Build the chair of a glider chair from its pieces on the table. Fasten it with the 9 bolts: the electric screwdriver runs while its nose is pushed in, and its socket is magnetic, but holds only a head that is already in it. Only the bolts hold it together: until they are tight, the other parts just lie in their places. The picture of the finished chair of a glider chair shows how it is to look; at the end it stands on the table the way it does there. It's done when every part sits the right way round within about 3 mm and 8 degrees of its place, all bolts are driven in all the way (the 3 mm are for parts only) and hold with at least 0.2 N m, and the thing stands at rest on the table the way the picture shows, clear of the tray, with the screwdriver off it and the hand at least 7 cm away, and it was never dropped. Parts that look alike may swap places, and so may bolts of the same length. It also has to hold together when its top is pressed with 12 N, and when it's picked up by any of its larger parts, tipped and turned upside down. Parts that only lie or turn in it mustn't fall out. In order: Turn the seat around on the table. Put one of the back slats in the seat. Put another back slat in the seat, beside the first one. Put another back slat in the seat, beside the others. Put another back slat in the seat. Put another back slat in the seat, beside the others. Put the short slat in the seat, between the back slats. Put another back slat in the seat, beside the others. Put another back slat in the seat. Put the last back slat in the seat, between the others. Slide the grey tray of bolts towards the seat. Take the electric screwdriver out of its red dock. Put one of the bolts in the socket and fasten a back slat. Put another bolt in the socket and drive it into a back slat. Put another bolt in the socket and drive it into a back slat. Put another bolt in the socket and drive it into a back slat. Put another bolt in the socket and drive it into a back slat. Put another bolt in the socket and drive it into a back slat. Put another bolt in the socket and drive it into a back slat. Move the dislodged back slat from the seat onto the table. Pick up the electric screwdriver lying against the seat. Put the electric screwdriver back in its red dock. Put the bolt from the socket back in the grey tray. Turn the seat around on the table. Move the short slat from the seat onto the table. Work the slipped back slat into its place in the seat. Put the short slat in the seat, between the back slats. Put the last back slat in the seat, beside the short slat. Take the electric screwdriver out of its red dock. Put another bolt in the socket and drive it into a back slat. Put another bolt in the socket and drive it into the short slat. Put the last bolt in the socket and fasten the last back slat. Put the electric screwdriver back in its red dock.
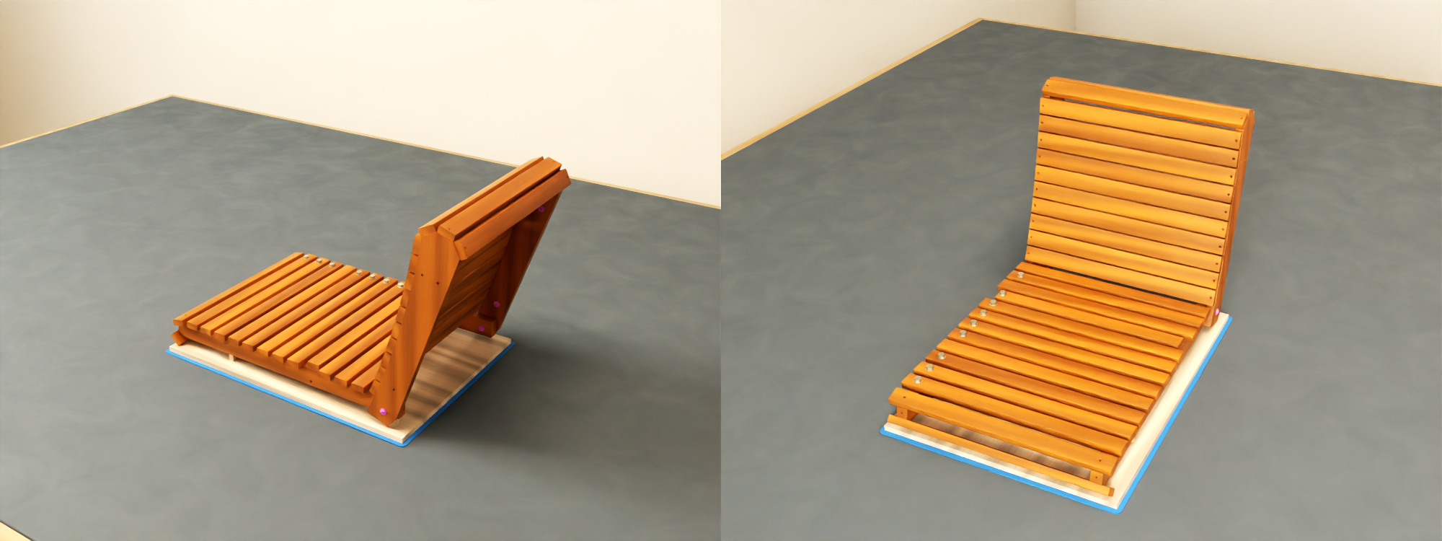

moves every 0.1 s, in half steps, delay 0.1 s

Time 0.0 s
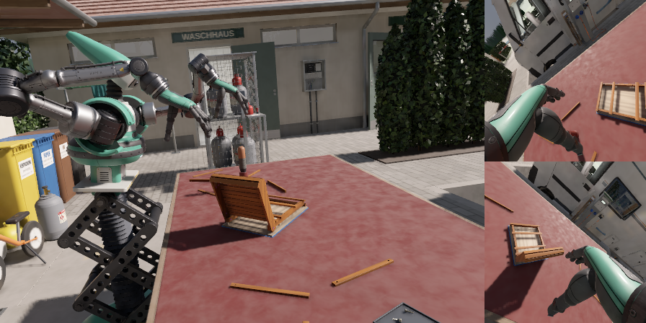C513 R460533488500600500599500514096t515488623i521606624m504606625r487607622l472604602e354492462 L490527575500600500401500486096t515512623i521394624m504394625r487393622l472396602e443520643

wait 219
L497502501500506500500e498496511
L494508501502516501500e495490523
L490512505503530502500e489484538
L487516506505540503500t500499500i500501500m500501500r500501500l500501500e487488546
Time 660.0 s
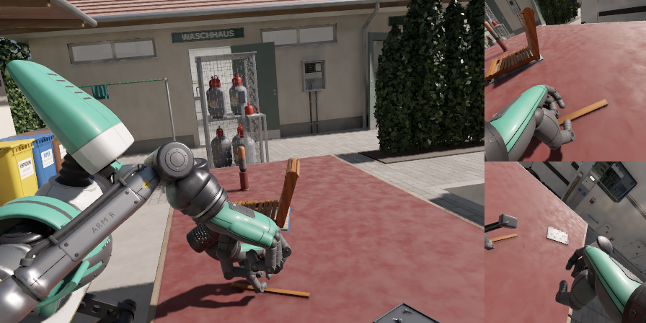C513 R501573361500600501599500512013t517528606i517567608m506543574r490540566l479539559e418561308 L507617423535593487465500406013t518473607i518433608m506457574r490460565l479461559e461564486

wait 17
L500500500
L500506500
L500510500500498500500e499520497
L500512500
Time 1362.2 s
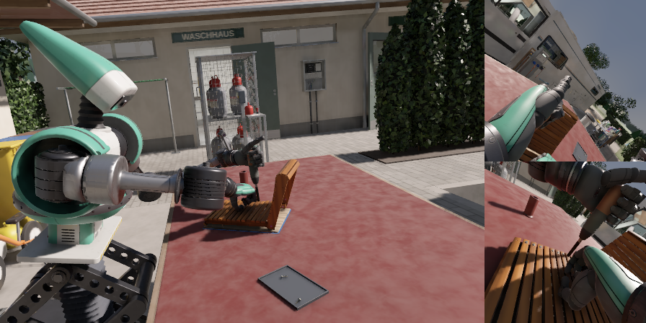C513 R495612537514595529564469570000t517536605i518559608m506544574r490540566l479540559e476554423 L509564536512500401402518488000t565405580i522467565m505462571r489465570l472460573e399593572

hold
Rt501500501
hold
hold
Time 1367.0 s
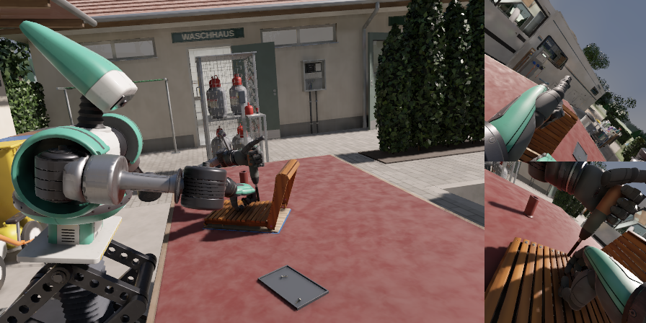C513 R495612537514595529564469570000t517536605i518559608m506544574r490540566l479540559e476554423 L508564536512500401402518488000t565405580i522467565m505462571r489465570l472460573e399593572

hold
hold
hold
hold
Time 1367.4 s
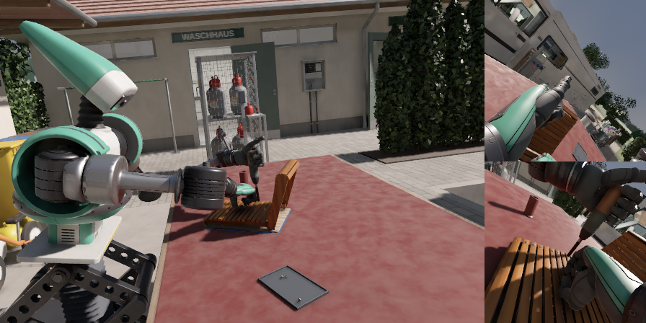C513 R495612537514595529564469570000t517536605i518559608m506544574r490540566l479540559e476554423 L508564536512500401402518488000t565405580i522467565m505462571r489465570l472460573e399593572

hold
hold
hold
hold
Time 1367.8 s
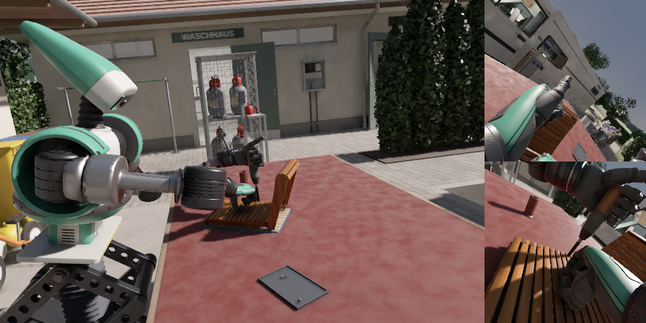C513 R495612537514595529564469570000t517536605i518559608m506544574r490540566l479540559e476554423 L508564536512500401402518488000t565405580i522467565m505462571r489465570l472460573e399593572

hold
hold
hold
hold
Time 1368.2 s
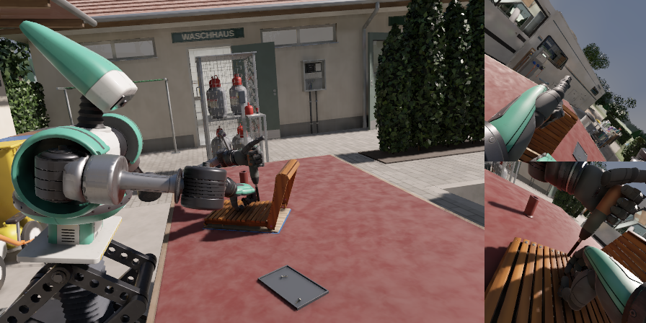C513 R495612537514595529564469570000t517536605i518559608m506544574r490540566l479540559e476554423 L508564536512500401402518488000t565405580i522467565m505462571r489465570l472460573e399593572

Rt500500501
hold
hold
hold
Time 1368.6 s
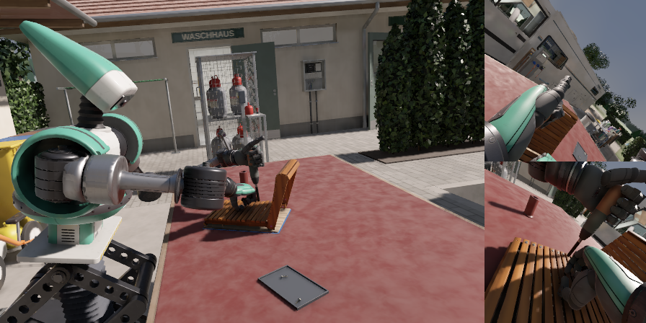C513 R495612537514595529564469570000t517536606i518559608m506544574r490540566l479540559e476554423 L508564536512500401402518488000t565405580i522467565m505462571r489465570l472460573e399593572

hold
hold
hold
hold
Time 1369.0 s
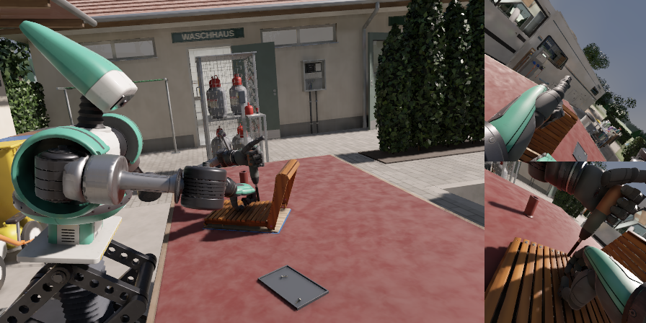C513 R495612537514595529564469570000t517536606i518559608m506544574r490540566l479540559e476554423 L508564536512500401402518488000t565405580i522467565m505462571r489465570l472460573e399593572

Rt500499500
hold
Rt501499499
hold
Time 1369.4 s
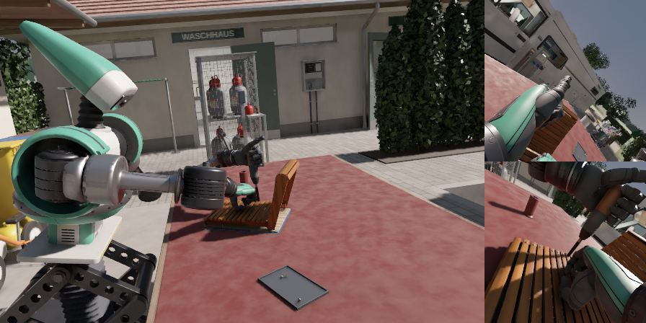C513 R495612537514595529564469570000t518536606i518559608m506544574r490540566l479540559e476554423 L508564536512500401402518488000t565405580i522467565m505462571r489465570l472460573e399593572

hold
hold
hold
Rt500500501
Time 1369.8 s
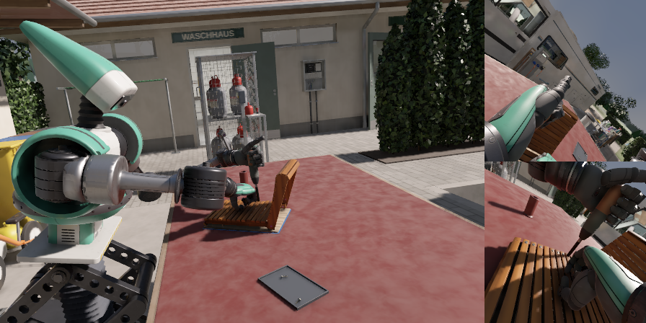C513 R495612537514595529564469570000t518536605i518559608m506544574r490540566l479540559e476554423 L509564536512500401402518488000t565405580i522467565m505462571r489465570l472460573e399593572

hold
hold
hold
hold
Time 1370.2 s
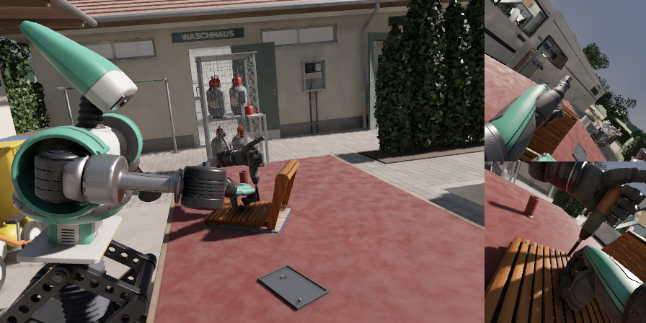C513 R495612537514595529564469570000t518536606i518559608m506544574r490540566l479540559e476554423 L508564536512500401402518488000t565405580i522467565m505462571r489465570l472460573e399593572

hold
hold
hold
Rt499500500
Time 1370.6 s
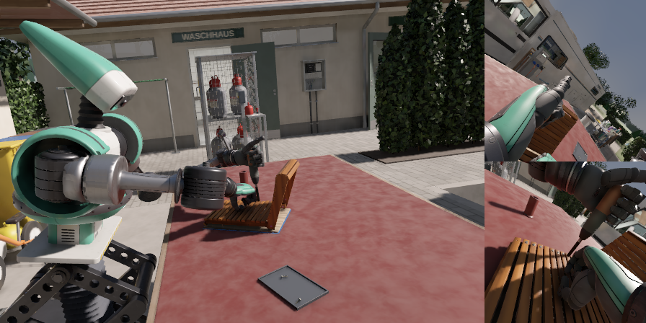C513 R495612537514595529564469570000t518536606i518559608m506544574r490540566l479540559e476554423 L508564536512500401402518488000t565405580i522467565m505462571r489465570l472460573e399593572

hold
hold
hold
hold
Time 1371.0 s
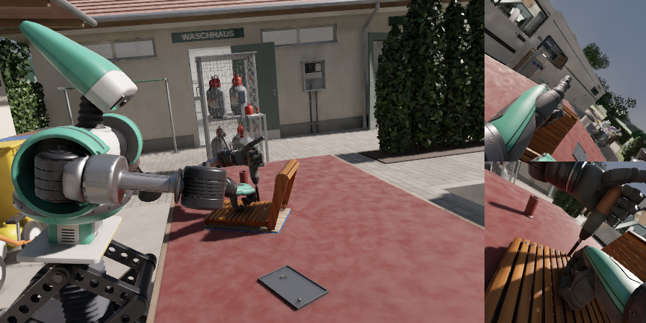C513 R495612537514595529564469570000t517536606i518559608m506544574r490540566l479540559e476554423 L508564536512500401402518488000t565405580i522467565m505462571r489465570l472459573e399593572

Rt500499500
hold
hold
hold
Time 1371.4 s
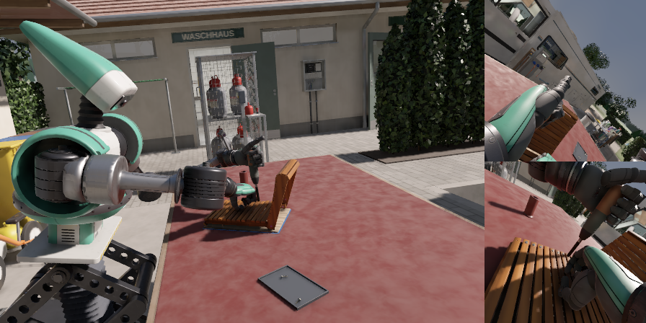C513 R495612537514595529564469570000t517536605i518559608m506544574r490540566l479540559e476554423 L508564536512500401402518488000t565405580i522467565m505462571r489465570l472459573e399593572

hold
hold
hold
hold
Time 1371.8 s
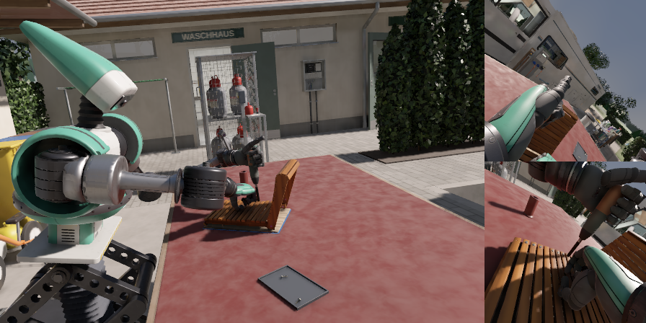C513 R495612537514595529564469570000t517536605i518559608m506544574r490540566l479540559e476554423 L508564536512500401402518488000t565405580i522467565m505462571r489465570l472460573e399593572

hold
hold
hold
hold
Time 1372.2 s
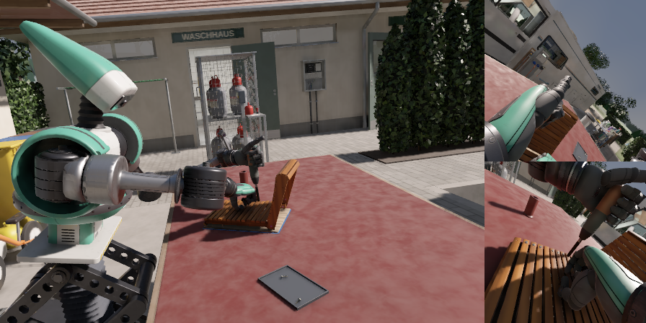C513 R495612537514595529564469570000t517536605i518559608m506544574r490540566l479540559e476554423 L508564536512500401402518488000t565405580i522467565m505462571r489465570l472459573e399593572

hold
hold
Rt500500501
hold
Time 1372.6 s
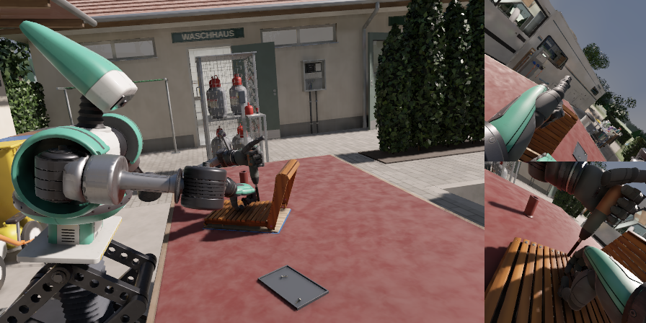C513 R495612537514595529564469570000t517536605i518559608m506544574r490540566l479540559e476554423 L508564536512500401402518488000t565405580i522467565m505462571r489465570l472459573e399593572

hold
hold
hold
Rt500499500
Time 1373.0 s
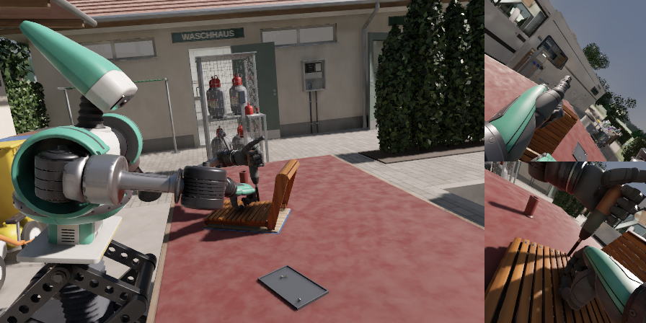C513 R495612537514595529564469570000t517536606i518559608m506544574r490540566l479540559e476554423 L508564536512500401402518488000t565405580i522467565m505462571r489465570l472459573e399593572

hold
hold
hold
hold
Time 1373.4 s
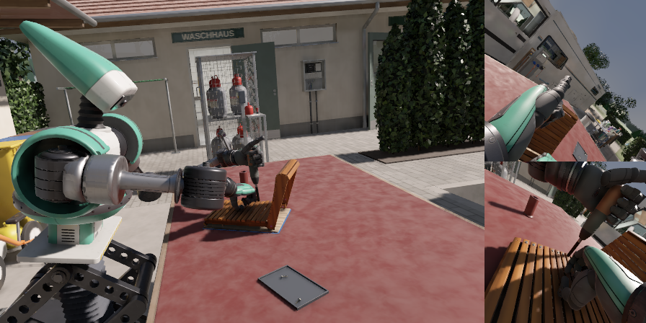C513 R495612537514595529564469570000t518536606i518559608m506544574r490540566l479540559e476554423 L508564536512500401402518488000t565405580i522467565m505462571r489465570l472459573e399593572

hold
hold
hold
hold
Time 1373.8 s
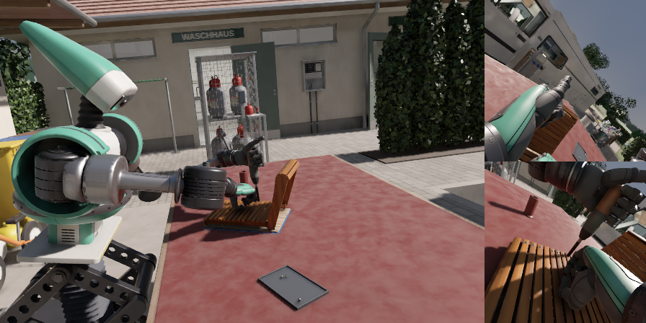C513 R495612537514595529564469570000t518536606i518559608m506544574r490540566l479540559e476554423 L508564536512500401402518488000t565405580i522467565m505462572r489465570l472459573e399593572

hold
hold
hold
hold
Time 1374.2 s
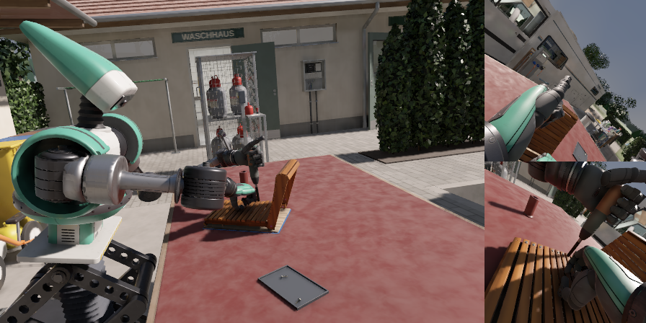C513 R495612537514595529564469570000t518536606i518559608m506544574r490540566l479540559e476554423 L508564536512500401402518488000t565405580i522467565m505462572r489465570l472459573e399593572

hold
hold
hold
hold
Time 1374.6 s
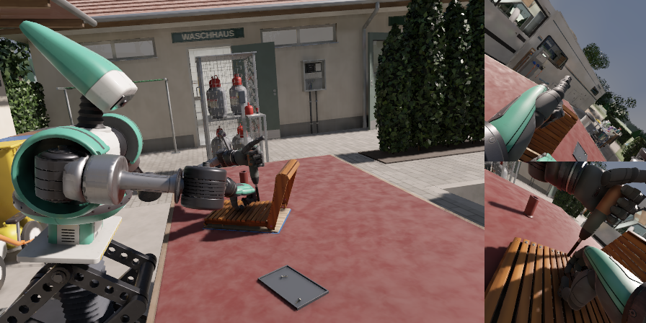C513 R495612537514595529564469570000t518536606i518559608m506544574r490540566l479540559e476554423 L508564536512500401402518488000t565405580i522467565m505462572r489465570l472459573e399593572

hold
hold
hold
hold
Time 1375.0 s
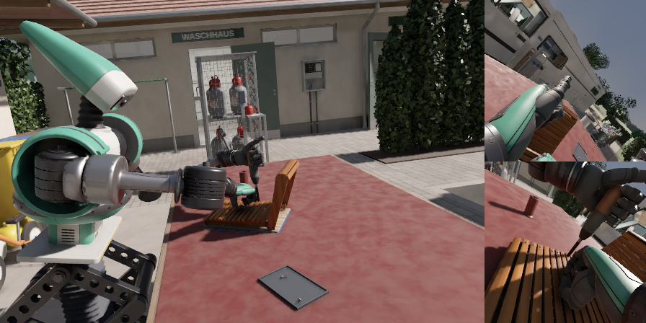C513 R495612537514595529564469570000t518536606i518559608m506544574r490540566l479540559e476554423 L508564536512500401402518488000t565405580i522467565m505462572r489465570l472459573e399593572

hold
hold
hold
hold
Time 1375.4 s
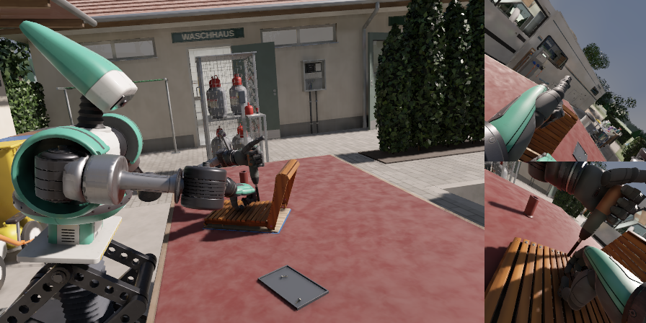C513 R495612537514595529564469570000t518536606i518559608m506544574r490540566l479540559e476554423 L508564536512500401402518488000t565405580i522467565m505462572r489465570l472459573e399593572

hold
hold
hold
hold
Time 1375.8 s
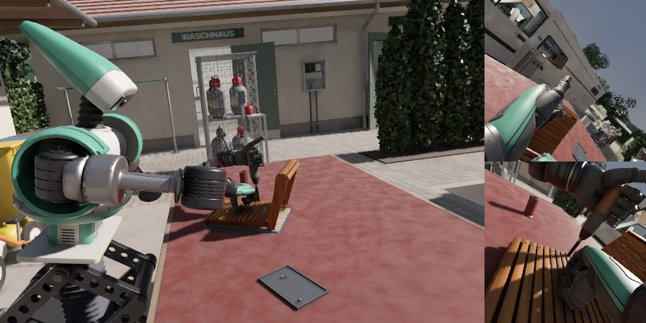C513 R495612537514595529564469570000t518536606i518559608m506544574r490540566l479540559e476554423 L508564536512500401402518488000t565405580i522467565m505462572r489465570l472459573e399593572

hold
hold
hold
Rt501499500
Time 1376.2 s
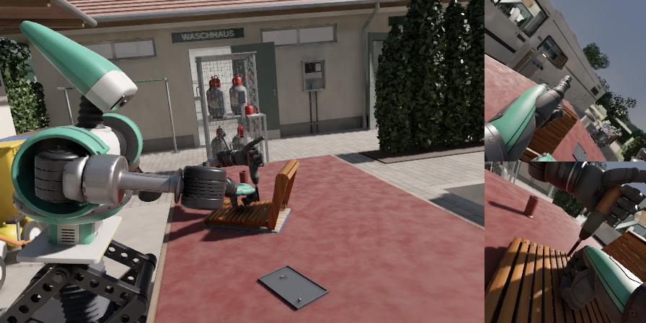C513 R495612537514595529564469570000t518536606i518559608m506544574r490540566l479540559e476554423 L508564536512500401402518488000t565405580i522467565m505462572r489465570l472459573e399593572

hold
hold
hold
hold
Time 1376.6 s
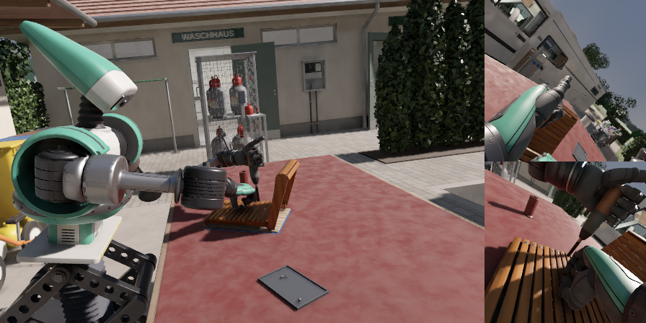C513 R495612537514595529564469570000t518536605i518559608m506544574r490540566l479540559e476554423 L509564536512500401402518488000t565405580i522467565m505462572r489465570l472459573e399593572

hold
hold
hold
hold
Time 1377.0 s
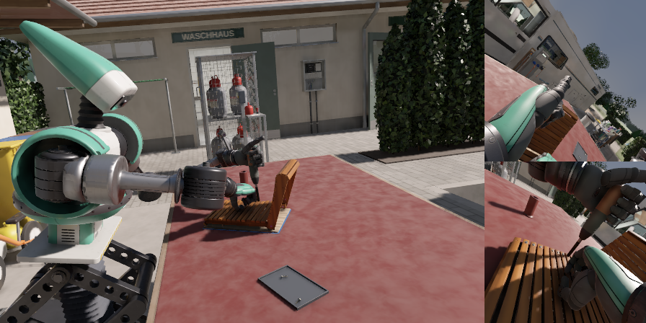C513 R495612537514595529564469570000t518536605i518559608m506544574r490540566l479540559e476554423 L509564536512500401402518488000t565405580i522467565m505462572r489465570l472459573e399593572

Rt500499500
hold
hold
Rt500500501
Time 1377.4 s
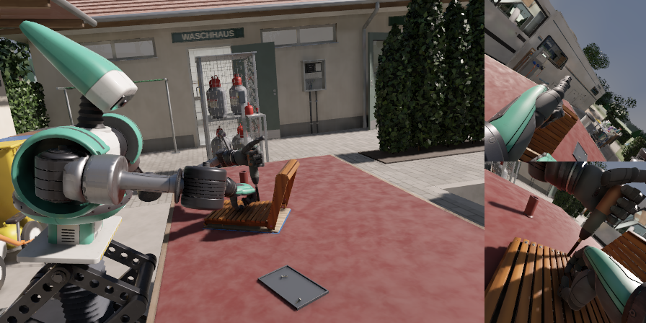C513 R495612537514595529564469570000t518536605i518559608m506544574r490540566l479540559e476554423 L508564536512500401402518488000t565405580i522467565m505462572r489465570l472459573e399593572

hold
hold
hold
hold
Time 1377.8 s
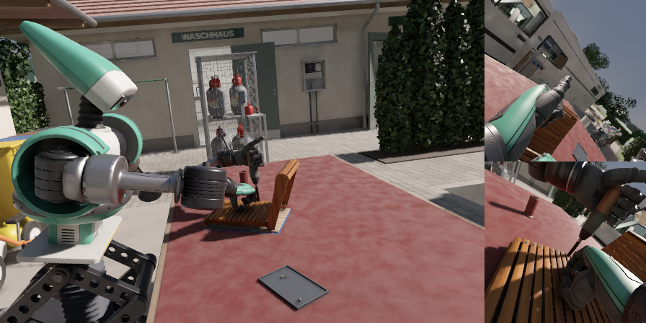C513 R495612537514595529564469570000t518536606i518559608m506544574r490540566l479540559e476554423 L508564536512500401402518488000t565405580i522467565m505462572r489465570l472459573e399593572

hold
hold
Rt500499500
hold
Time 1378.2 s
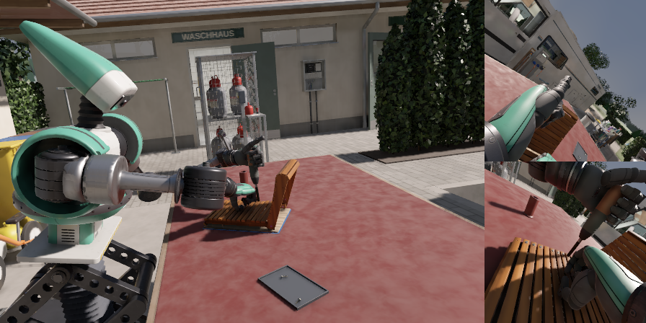C513 R495612537514595529564469570000t518536606i518559608m506544574r490540566l479540559e476554423 L508564536512500401402518488000t565405580i522467565m505462572r489465570l472459573e399593572

hold
hold
hold
hold
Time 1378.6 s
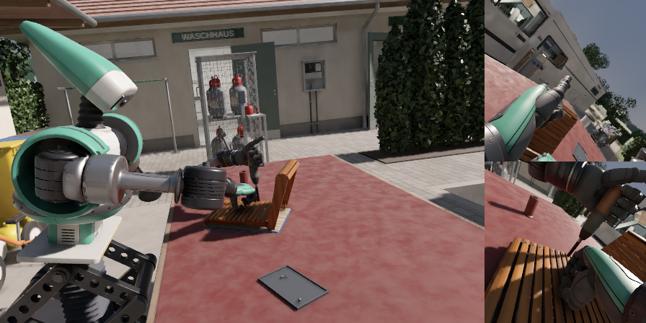C513 R495612537514595529564469570000t518536606i518559608m506544574r490540566l479540559e476554423 L508564536512500401402518488000t565405580i522467565m505462572r489465570l472459573e399593572

hold
hold
hold
hold
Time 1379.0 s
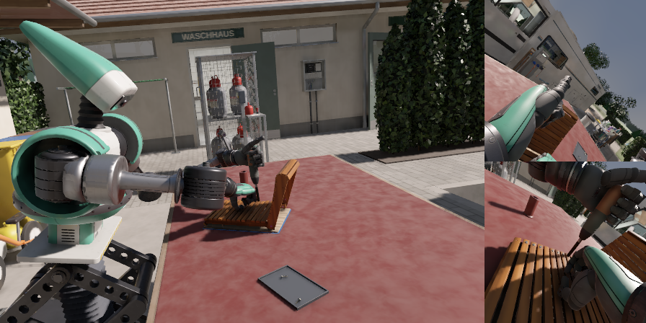C513 R495612537514595529564469570000t518536606i518559608m506544574r490540566l479540559e476554423 L508564536512500401402518489000t565405580i522467565m505462572r489465570l472459573e399593572

hold
hold
hold
hold
